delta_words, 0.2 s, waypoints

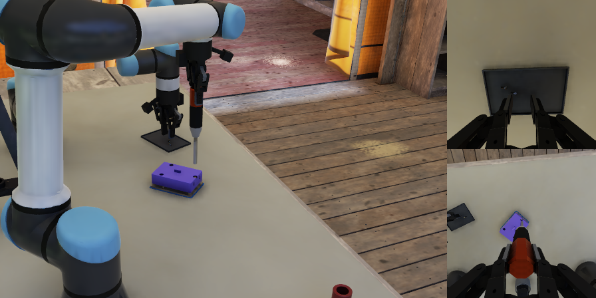R -47 578 1455, 1 100 0, 34 0 -94, 32. L -149 832 1763, 0 100 -1, -67 1 74, 30. Camera 876, 2 45 89, 100 -4 0

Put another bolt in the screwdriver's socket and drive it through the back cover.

R up 1 close 10 L right 1 up 2 near 2 cw 9 close 20
